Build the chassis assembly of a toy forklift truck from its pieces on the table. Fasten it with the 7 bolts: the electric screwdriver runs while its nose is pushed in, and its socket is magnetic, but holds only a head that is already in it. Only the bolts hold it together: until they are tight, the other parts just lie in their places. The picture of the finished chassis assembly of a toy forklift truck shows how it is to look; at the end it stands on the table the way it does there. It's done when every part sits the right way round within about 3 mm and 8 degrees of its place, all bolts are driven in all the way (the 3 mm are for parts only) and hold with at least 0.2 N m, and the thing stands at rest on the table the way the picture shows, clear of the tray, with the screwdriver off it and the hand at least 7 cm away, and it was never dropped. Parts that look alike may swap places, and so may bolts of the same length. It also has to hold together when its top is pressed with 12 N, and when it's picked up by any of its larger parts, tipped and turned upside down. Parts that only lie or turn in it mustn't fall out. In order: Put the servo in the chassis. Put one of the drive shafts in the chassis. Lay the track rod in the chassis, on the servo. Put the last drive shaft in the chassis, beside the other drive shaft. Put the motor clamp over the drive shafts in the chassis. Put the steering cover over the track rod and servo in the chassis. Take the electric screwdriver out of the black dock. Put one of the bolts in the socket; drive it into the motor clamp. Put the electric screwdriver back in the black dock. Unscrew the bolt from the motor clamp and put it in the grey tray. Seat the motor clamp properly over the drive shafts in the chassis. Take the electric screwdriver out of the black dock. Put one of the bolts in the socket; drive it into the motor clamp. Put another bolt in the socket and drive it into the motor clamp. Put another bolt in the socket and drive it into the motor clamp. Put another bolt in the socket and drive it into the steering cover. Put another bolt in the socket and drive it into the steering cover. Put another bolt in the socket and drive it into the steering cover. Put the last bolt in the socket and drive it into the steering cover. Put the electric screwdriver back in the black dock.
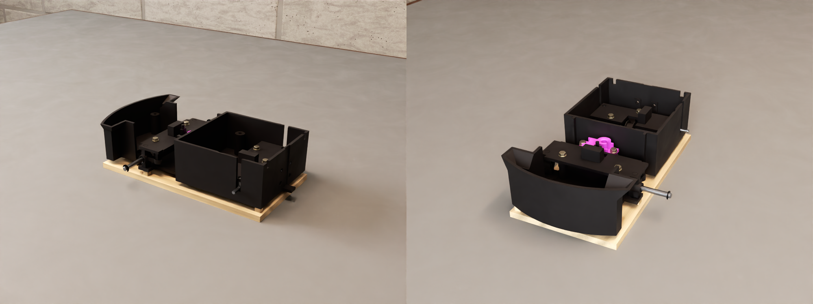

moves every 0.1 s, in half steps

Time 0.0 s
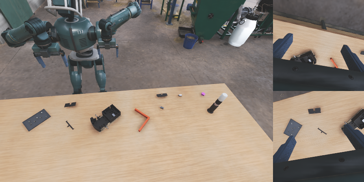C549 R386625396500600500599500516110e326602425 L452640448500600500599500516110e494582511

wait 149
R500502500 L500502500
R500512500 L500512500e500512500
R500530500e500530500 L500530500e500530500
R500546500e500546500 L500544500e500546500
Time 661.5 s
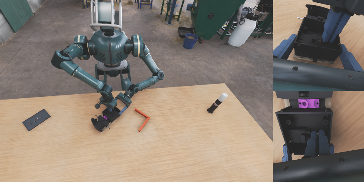C549 R458708378502600498411502546005e395617400 L466706379437531428425500566093e555698468

R495550503504486503500
R495550503502482504500
R495550503502482504500
R496550502504482503500
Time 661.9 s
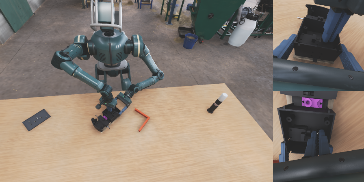C549 R458708378501600499407502536004e395618400 L467706379438531428425500566093e555698468

R497550504504482503500
R497550504502482504500
R497550504501482502500
R497550504503488501500
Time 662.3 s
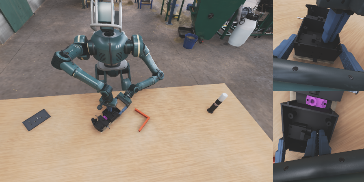C549 R458708378501600498404502527004e395619400 L467706379438531428424500565093e555698469

R495550503
hold
hold
hold
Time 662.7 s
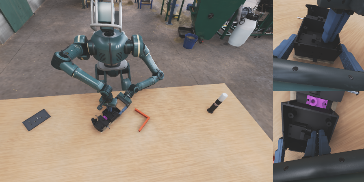C549 R458708378502600499403502525004e394619400 L467706379438531428424499565093e555698469

R495550503502496504500
R495550503502490504500
R495550503504484503500
R495550503504480503500
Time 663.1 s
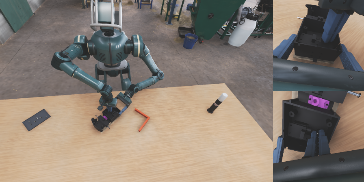C549 R458708378502600499402502518004e394619400 L467706379438531428424499565093e555698469

R495550503502478504500
R495550503502478504500
R495550503504478503500
R495552503504478503500
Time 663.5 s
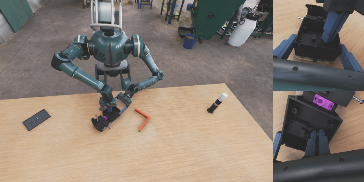C549 R458708378501600499400501506004e394620400 L467706379438531428424499565093e555698469

R495552503504480503500
R495552503501486502500
hold
hold
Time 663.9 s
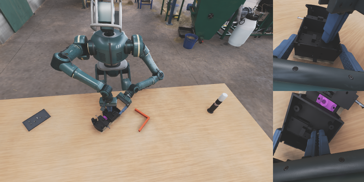C549 R458708378502600498400502497004e393620399 L467706379438531428424499565093e555698469

R495552503504498503500
hold
hold
hold
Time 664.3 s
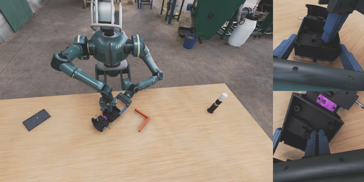C549 R458708378502600499400502497005e393620399 L467706379438531428424499565093e555698469

hold
hold
hold
hold
